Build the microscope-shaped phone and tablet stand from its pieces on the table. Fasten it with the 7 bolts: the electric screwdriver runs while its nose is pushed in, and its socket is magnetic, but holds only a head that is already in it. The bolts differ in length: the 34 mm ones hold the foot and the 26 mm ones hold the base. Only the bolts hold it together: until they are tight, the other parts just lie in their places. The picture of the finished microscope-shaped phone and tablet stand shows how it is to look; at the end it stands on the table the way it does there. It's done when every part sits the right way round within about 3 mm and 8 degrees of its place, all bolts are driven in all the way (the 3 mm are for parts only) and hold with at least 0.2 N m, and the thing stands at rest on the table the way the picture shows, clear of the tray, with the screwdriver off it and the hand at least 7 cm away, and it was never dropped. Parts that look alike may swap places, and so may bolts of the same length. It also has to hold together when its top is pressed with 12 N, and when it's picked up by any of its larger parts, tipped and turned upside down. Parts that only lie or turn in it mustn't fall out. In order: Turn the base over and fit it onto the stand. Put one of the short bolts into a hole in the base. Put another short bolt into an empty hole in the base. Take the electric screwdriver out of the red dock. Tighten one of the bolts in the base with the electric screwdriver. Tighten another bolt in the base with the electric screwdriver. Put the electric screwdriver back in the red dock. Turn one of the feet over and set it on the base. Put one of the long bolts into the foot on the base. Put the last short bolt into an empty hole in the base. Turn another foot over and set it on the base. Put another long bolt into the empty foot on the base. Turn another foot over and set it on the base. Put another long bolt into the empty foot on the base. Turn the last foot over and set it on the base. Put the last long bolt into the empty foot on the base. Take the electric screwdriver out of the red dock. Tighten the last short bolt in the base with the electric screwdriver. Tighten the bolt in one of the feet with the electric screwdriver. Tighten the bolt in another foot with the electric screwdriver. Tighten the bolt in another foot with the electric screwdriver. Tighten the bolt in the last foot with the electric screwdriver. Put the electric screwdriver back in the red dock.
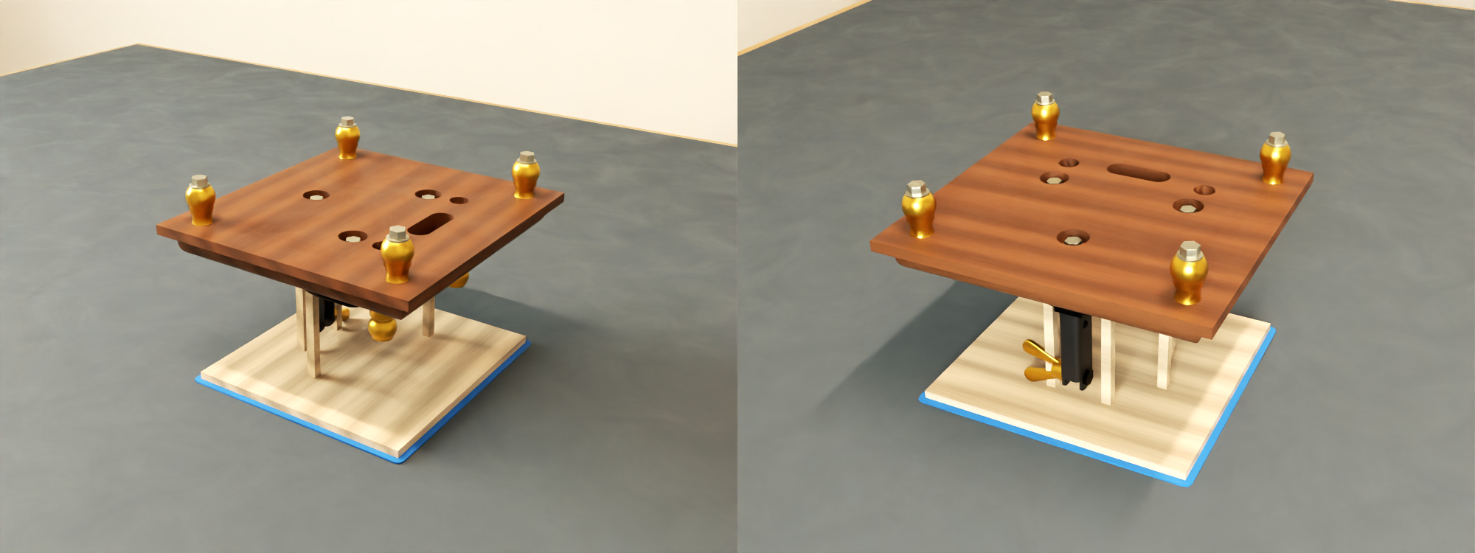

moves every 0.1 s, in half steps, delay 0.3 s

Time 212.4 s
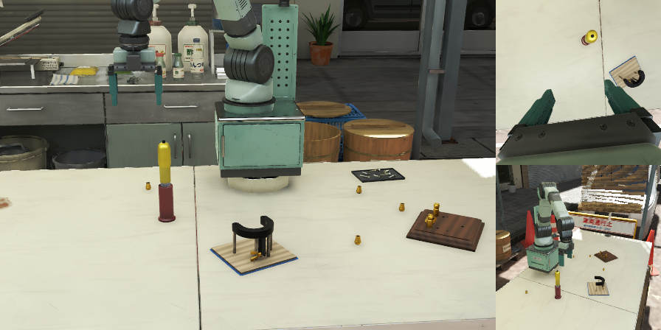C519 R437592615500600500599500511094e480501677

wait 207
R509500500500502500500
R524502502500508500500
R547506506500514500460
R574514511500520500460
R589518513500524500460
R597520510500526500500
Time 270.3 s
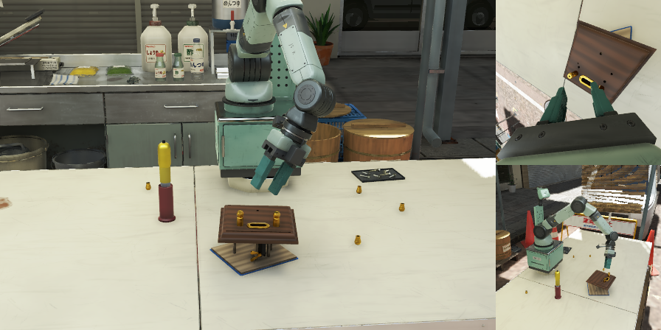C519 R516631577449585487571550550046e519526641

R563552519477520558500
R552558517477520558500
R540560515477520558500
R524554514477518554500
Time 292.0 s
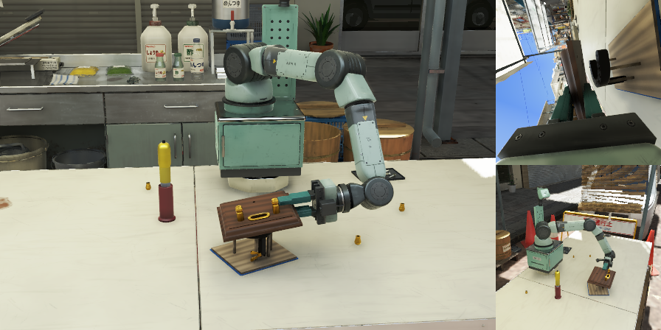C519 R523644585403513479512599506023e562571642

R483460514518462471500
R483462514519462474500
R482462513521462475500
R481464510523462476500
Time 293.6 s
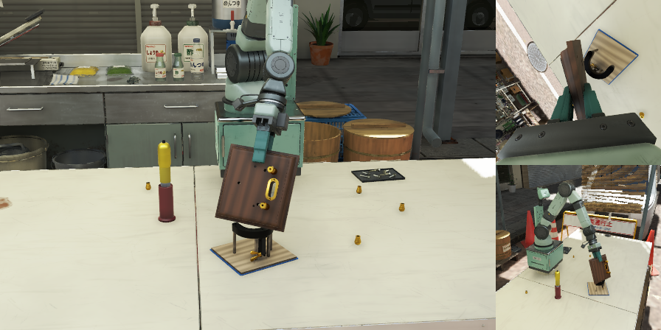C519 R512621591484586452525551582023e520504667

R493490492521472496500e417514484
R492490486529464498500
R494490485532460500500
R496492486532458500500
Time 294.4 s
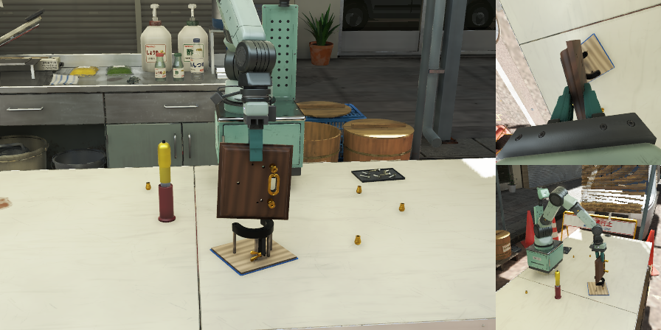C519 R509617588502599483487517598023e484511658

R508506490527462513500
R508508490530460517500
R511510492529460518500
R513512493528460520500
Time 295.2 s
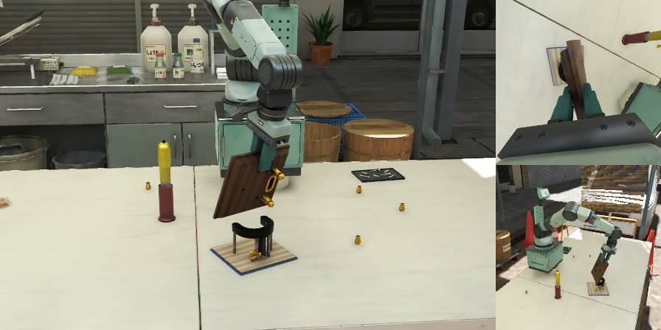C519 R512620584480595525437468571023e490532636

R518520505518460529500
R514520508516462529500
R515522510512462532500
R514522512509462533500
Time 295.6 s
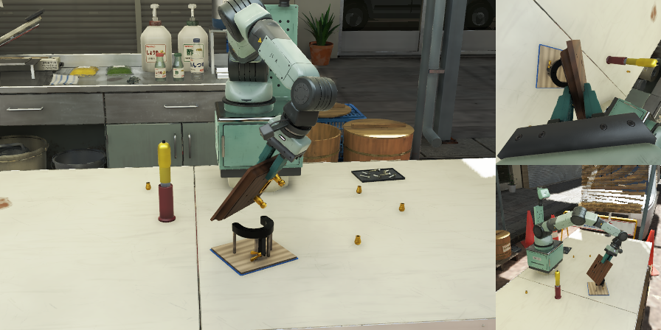C519 R515624584455584530428446543023e503541629

R513520514508460534500
R510520515507460536500
R509520517503460536500
R507520520500460537500
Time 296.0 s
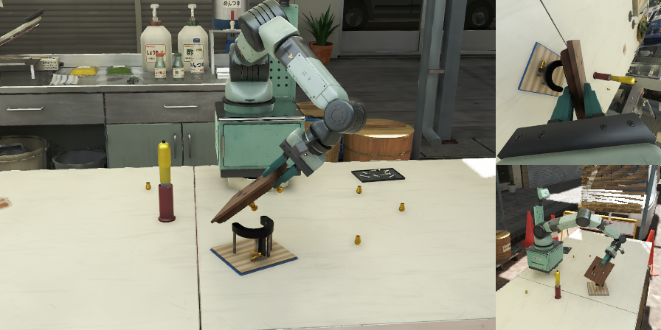C519 R518629585430568520434427517023e515546628

R504520521498462536500
R504524521496462537500
R503526523493460537500e547530506
R500528521490462535500
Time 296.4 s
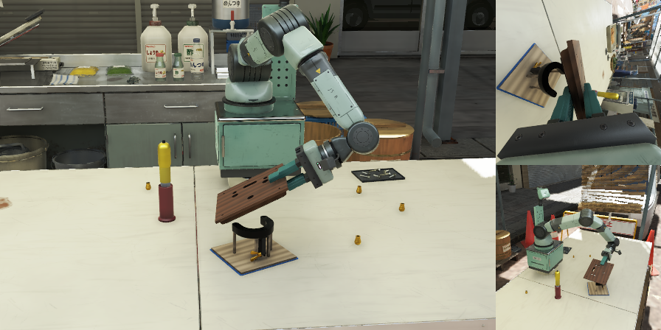C519 R519634589412547497453412498023e527549629

R496532520489464533500
R495534518489468528500e554546510
R496536516490476522500e557546516
R497536510493484517500
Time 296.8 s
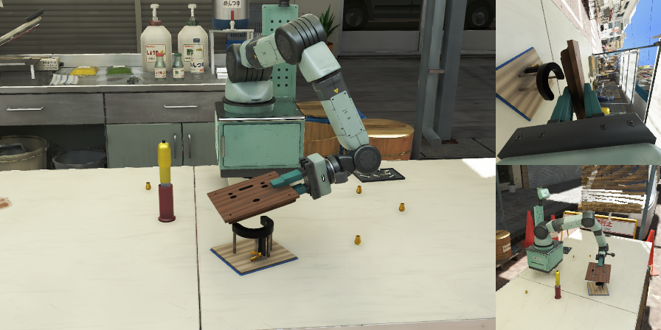C519 R520639593408523469478403492024e537556630

R497530505495492509500
R498522503
R500508500
R500502500
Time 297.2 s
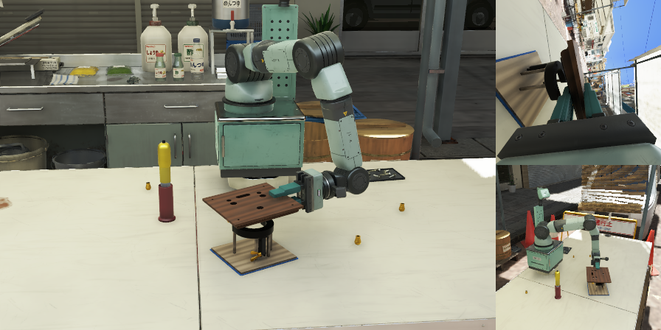C519 R519647596413507451495400496024e547565633

hold
R500498500498500503500
hold
hold
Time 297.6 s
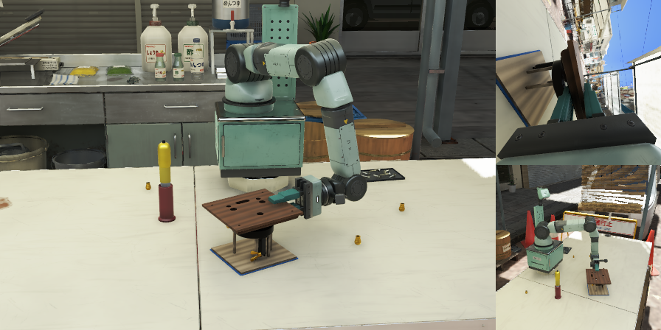C519 R519650597414506449495400497024e548568632

hold
hold
hold
hold
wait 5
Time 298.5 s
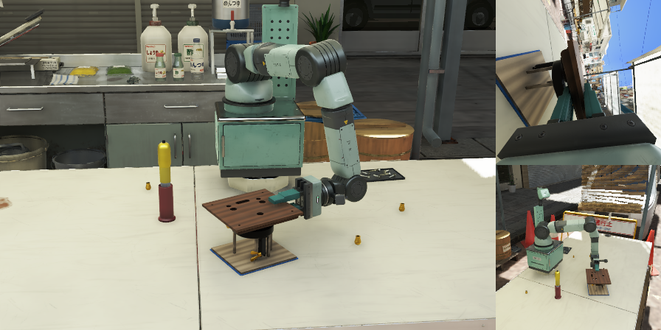C519 R519650597414505449496400497024e549569632

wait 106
R500500500
hold
R501502498
R503506495498498503500
R503508495
R505508496
R504506497500500504500
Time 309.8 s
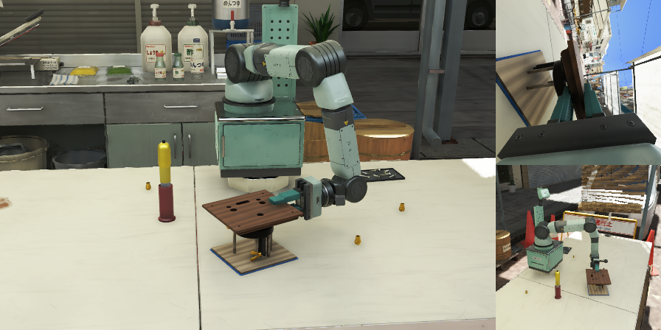C519 R519651596414505449496400497024e549569632

R502506497
R501504498
R500504500
R500504500
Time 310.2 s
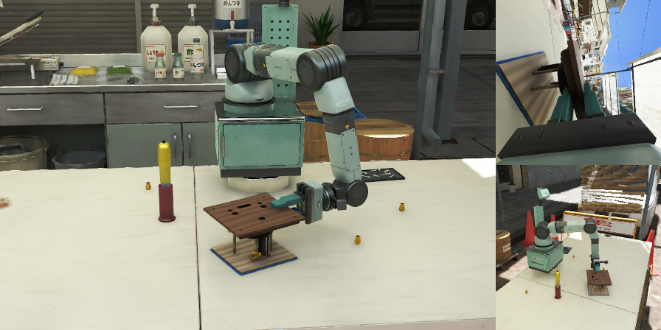C519 R520653595414504449498400497024e550572632

R500504500
R500504500
R500498500499500502500
hold
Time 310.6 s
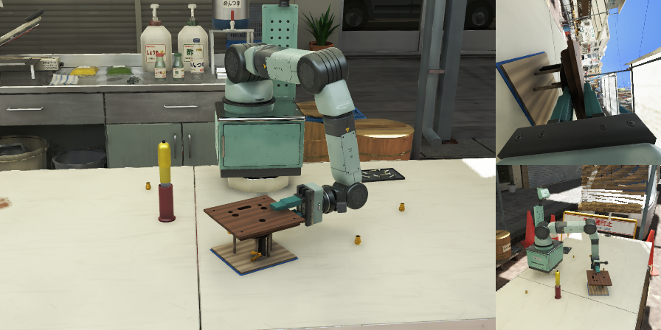C519 R520654595414503449498400497024e550574632

hold
hold
hold
hold
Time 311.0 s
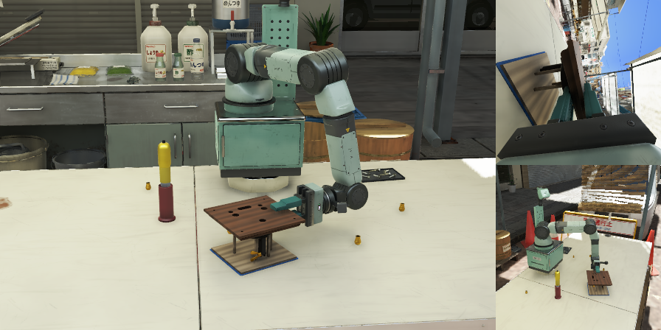C519 R520654595414503449498400497024e550574633

hold
hold
hold
R500500500500500500516
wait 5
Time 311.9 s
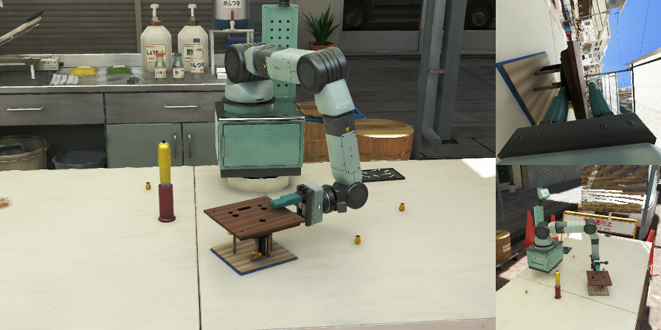C519 R520654595414504449498400497040e550573632

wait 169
R503500504
R511498509
R527498517
R545498525e538498526
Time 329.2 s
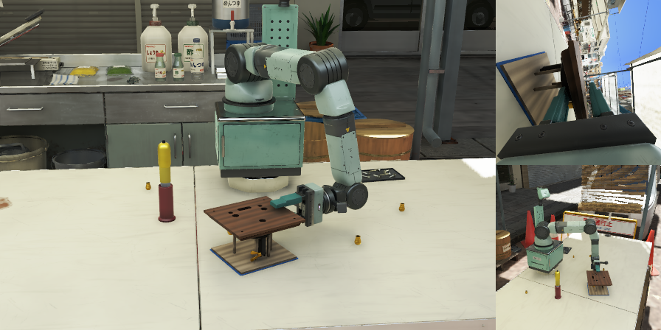C519 R520654595414503449498400497040e550574633

R552490529e548490533
R549474527
R538458526499502497500e527458529
R533448527496504491500e528440536
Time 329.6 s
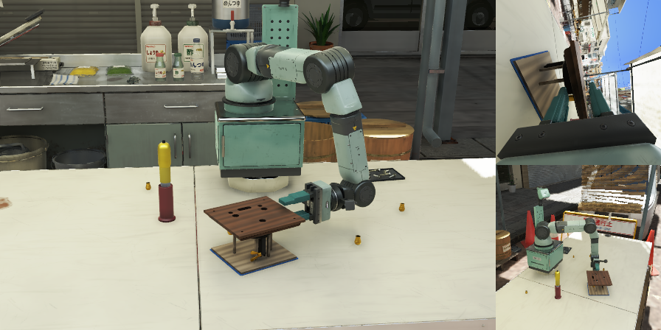C519 R527654599414503448498400497040e554574635

R535452540493510484540
R539470558490516476540
R544486573489518471540
R551496581488520468536
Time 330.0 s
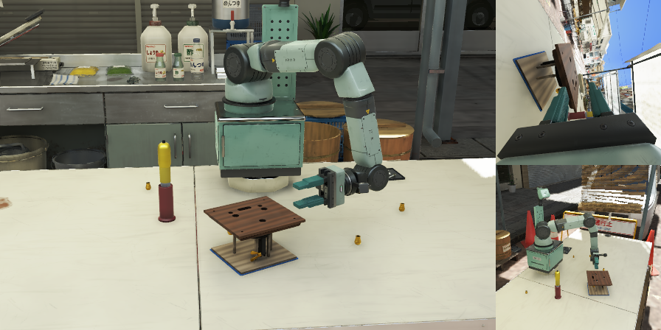C519 R535645605414506450493400499040e561565642

R554500587486520467500
R555502590487520470500
R556504588487520470500
R557504587489520471500
